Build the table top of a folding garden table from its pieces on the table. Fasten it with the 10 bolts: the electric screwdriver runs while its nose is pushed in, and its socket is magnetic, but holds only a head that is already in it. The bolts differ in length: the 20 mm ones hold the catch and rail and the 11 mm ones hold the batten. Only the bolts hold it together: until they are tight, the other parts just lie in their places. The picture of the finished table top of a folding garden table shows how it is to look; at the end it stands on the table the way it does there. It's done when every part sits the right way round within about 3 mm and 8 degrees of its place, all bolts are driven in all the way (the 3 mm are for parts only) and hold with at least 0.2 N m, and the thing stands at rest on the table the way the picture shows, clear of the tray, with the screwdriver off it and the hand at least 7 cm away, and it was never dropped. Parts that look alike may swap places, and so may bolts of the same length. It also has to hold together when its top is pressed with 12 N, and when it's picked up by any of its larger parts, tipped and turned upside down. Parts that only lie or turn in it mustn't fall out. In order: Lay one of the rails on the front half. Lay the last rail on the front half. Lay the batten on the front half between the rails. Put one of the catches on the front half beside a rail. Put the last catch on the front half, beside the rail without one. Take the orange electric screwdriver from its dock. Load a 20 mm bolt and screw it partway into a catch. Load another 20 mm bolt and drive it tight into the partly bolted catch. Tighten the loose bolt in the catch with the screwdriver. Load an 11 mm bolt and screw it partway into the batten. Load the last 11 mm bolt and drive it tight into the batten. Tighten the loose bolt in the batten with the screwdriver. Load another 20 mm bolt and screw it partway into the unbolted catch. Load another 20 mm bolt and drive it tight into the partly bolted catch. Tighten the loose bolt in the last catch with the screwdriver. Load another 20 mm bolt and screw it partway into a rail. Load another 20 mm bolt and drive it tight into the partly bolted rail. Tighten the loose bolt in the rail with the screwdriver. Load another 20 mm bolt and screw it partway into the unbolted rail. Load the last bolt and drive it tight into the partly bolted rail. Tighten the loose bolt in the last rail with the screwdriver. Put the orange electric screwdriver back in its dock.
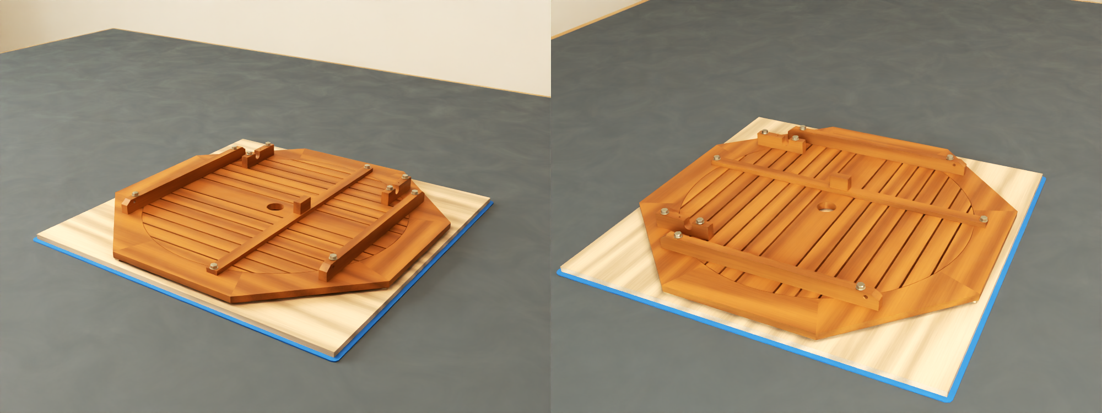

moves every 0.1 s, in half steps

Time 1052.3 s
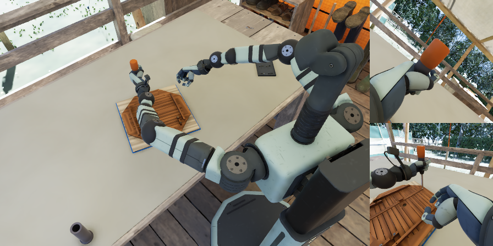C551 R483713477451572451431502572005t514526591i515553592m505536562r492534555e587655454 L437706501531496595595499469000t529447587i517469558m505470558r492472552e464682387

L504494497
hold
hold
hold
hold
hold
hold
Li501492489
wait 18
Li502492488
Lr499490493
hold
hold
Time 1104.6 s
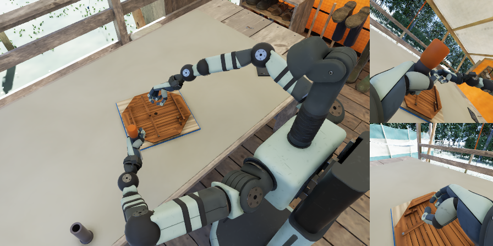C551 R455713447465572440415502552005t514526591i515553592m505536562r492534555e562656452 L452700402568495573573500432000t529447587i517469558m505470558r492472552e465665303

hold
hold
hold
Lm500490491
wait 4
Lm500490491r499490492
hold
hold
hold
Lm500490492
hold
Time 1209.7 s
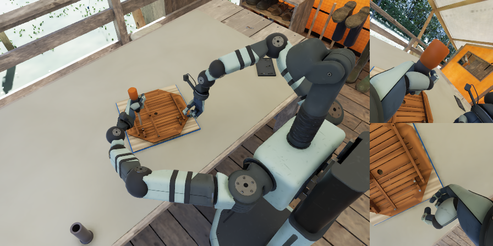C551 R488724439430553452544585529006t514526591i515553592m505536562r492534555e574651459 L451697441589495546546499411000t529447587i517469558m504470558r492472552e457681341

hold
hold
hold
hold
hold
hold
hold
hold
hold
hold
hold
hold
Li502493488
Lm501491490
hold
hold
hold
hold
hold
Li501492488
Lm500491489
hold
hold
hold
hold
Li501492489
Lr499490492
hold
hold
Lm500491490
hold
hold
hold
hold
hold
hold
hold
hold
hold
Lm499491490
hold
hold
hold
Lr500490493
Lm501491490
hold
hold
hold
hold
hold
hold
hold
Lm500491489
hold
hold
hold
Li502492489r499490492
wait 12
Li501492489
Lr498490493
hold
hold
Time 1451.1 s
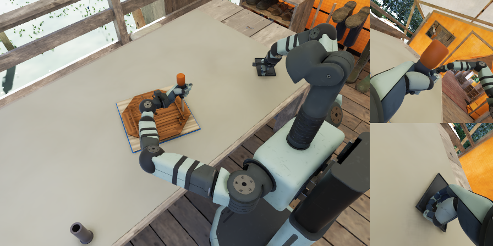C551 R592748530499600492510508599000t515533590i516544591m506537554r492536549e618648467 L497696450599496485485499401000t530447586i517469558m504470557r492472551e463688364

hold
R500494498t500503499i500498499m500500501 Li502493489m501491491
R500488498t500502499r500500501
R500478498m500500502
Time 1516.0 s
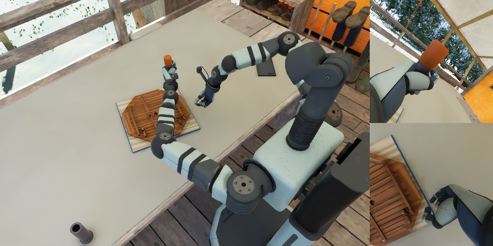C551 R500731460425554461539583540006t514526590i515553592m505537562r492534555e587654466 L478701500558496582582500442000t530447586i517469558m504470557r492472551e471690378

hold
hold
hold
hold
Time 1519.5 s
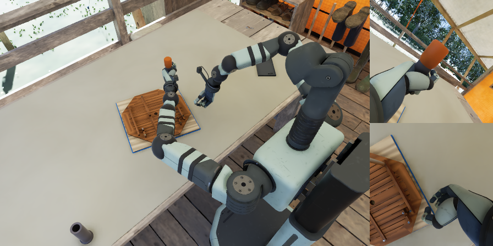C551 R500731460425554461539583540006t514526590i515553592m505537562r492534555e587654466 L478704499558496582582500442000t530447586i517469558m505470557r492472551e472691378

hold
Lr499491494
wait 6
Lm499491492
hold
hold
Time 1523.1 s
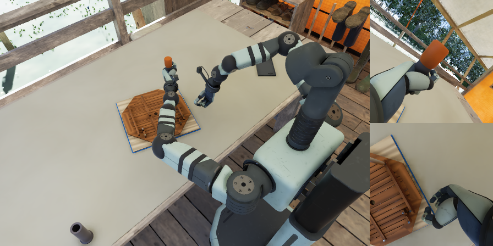C551 R500731460425554461539583540006t514526590i515553592m505537562r492534555e587654466 L478704500558496582582500442000t530447586i517469558m504470557r492471551e472691379

hold
Lm501491491
L501498496
hold
hold
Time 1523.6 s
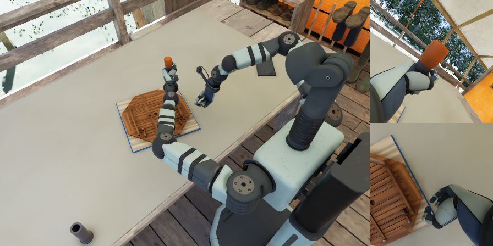C551 R500731460425554461539583540006t514526590i515553592m505537562r492534555e587654466 L478704500558496582582500442000t530447586i517469558m505470557r492472551e472691378

hold
hold
Lm500491491
hold
Le510470515
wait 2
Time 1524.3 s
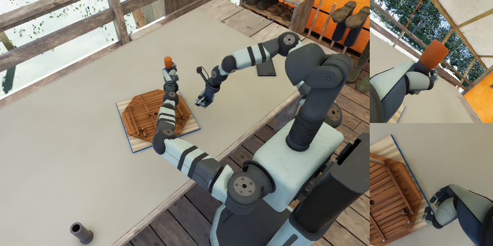C551 R500731460425554461539583540006t514526590i515553592m505537562r492534555e587655466 L479704500558496581582500442000t530447586i517469558m505470557r492471551e473687380

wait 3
Lr500491494
hold
Lm499491491
hold
hold
Lm500491491
hold
hold
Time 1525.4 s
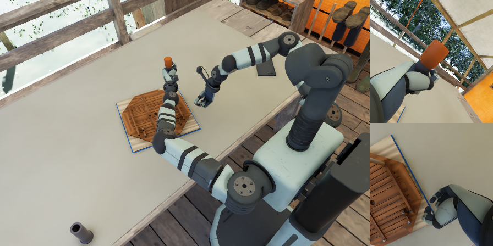C551 R500731460425554461539583540006t514526590i515553592m505537562r492534555e588655466 L478704500558496582582500442000t530447586i517469558m504470557r492471551e473687380

Li500492490
hold
hold
Li501492490
hold
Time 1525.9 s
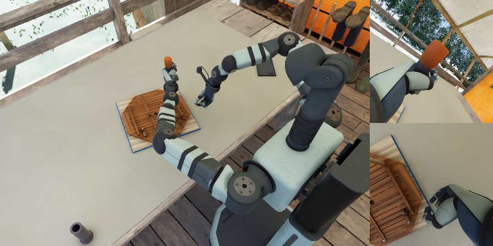C551 R500731460425554461539583540006t514526590i515553592m505537562r492534555e587655466 L478704500558496582582500442000t530447586i516469558m504470557r492471551e473687380

hold
Lm501491491
hold
Lr499491493
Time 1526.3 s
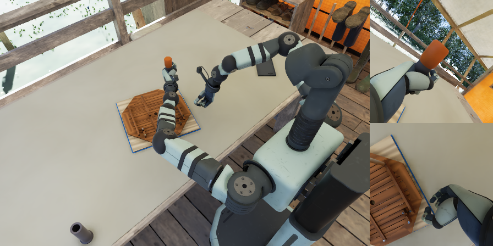C551 R500731460425554461539583540006t514526590i515553592m505537562r492534555e587655466 L478704500558496582582500442000t530447586i516469558m505470557r492471551e473687380

hold
Li502492490
hold
Lm500491491
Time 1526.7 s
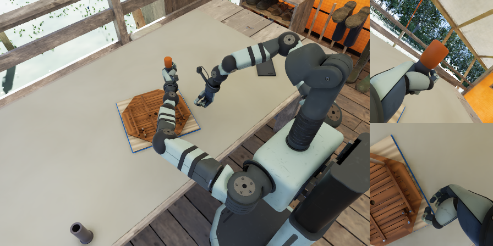C551 R500731460425554461539583540006t514526590i515553592m505537562r492534555e587655466 L478704500558496582582500442000t530447586i517469558m505470557r492472551e473687380

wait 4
Li501492490r499490494
hold
hold
Lm499491491
L502502498
L502506498500500498500
hold
L500508498502500498500
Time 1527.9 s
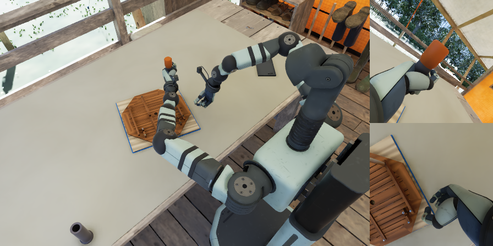C551 R500731460425554461539583540006t514526590i515553592m505537562r492534555e587655466 L478704500558496582582499442000t530447586i517469558m504470557r492471551e473687380

L502510498
L502510498
Lm501491491
L502510498
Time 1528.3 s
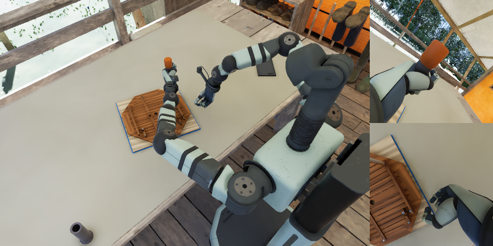C551 R500731460425554461539583540006t514526590i515553592m505537562r492534555e587655466 L478704499558495582582500442000t530447586i517469558m504470557r492471551e473688380

hold
L504510499
hold
L502510498
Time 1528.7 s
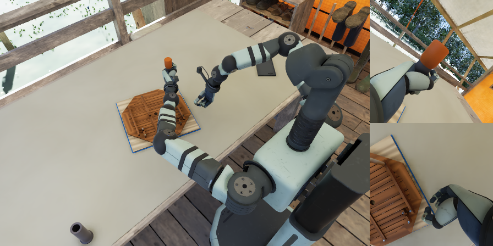C551 R500731460425554461539583540006t514526590i515553592m505537562r492534555e587655466 L478705499558496582582500442000t530447586i517469558m505470557r492471551e473688380

Li500492490
hold
L502510498
Li501492490m499491491
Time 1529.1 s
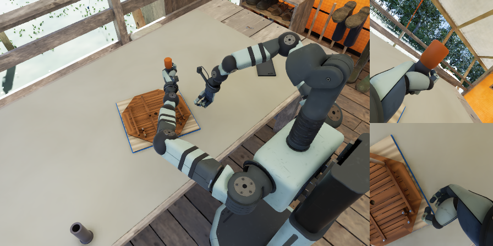C551 R500731460425554461539583540006t514526590i515553592m505537562r492534555e587655466 L478705499558496582582500442000t530447586i516469558m505470557r492471551e473688380

L502510498
hold
hold
hold
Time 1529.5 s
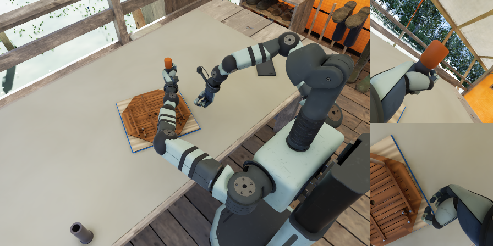C551 R500731460425554461539583540006t514526590i515553592m505537562r492534555e587655466 L478705499558496582582500442000t530447586i516469558m504470557r492471551e473688380

Le512492516
hold
L502508498502502498500
Lm501491492
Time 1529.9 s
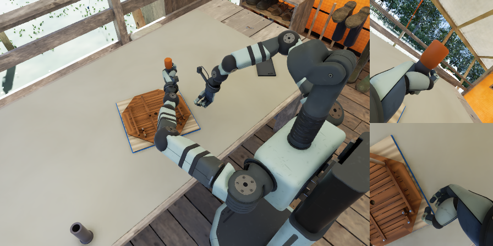C551 R500731460425554461539583540006t514526590i515553592m505537562r492534555e587654467 L478705499558495581582500442000t530447586i516469558m504470557r492471551e474685382

hold
hold
Li502492490
Lm500491491
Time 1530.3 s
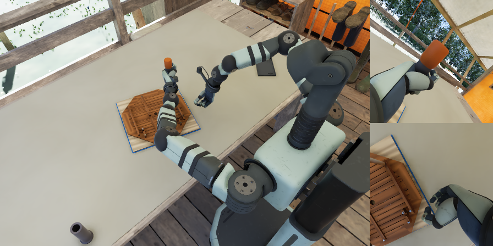C551 R500731460425554461539583540006t514526590i515553592m505537562r492534555e587654466 L478705499558495581581500442000t530447586i517469558m505469557r492471551e474686381

L502510498
hold
L504510499
hold
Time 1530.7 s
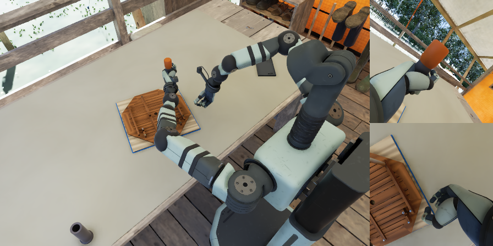C551 R500731460425554461539583540006t514526590i515553592m505537562r492534555e587654466 L478705499558495581582500442000t530447586i517469558m505469557r492471551e474686382

hold
L502510498i501493490m499491491
hold
L504510499
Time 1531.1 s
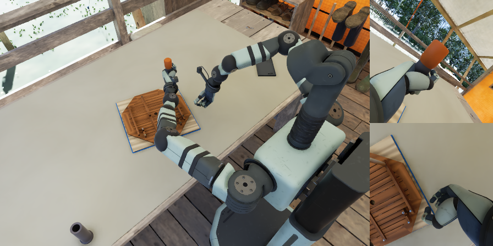C551 R500731460425554461539583540006t514526590i515553592m505537562r492534555e587654466 L478705500558495581581500442000t530447586i517469558m504469557r492471551e474686382

hold
L502512498i500493489
Lm500491491
hold
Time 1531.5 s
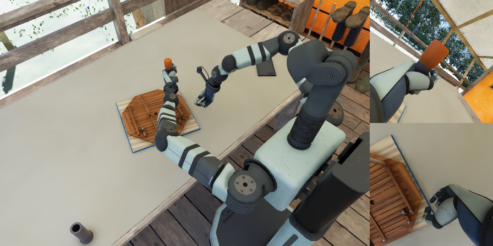C551 R500731460425554461539583540006t514526590i515553592m505537562r492534555e587654466 L478706500558495581582500442000t530447586i516469558m504470557r492471551e474686382

hold
Lr499491494
hold
hold
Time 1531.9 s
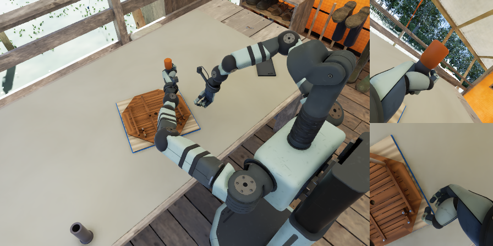C551 R500731460425554461539583540006t514526590i515553592m505537562r492534555e587654466 L478706500558495581582500442000t530447586i516469558m504470557r492472551e474686382

hold
hold
L502510498
hold
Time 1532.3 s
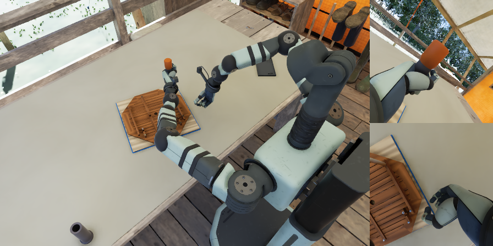C551 R500731460425554461539583540006t514526590i515553592m505537562r492534555e587654466 L478706500558495581582500442000t530447586i516469558m504470557r492472551e474686382

Li501492490m501491491
hold
hold
L504510499
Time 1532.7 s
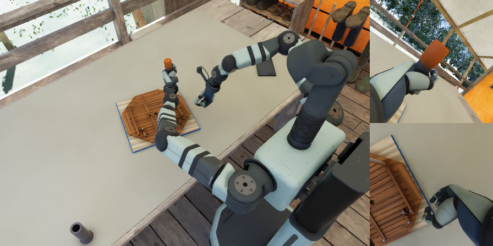C551 R500731460425554461539583540006t514526590i515553592m505537562r492534555e587654466 L478706500558495581582500442000t530447586i517469558m505470557r492472551e474686382

Lm500491491
hold
hold
L502510498
